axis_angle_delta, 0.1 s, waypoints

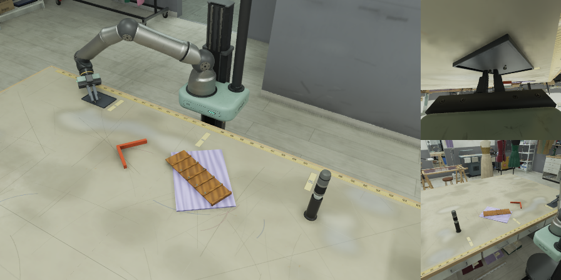R 383 -422 18, 44 63 -64, -82 58 0, 11. Base. Camera 1447 736 1030, -69 -33 -65, -47 88 5

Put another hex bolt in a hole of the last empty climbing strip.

position: 0.0 0.0 -0.2; rotation: -0.38 0.54 0.75 0.2
base: 0.0 0.1 0.0
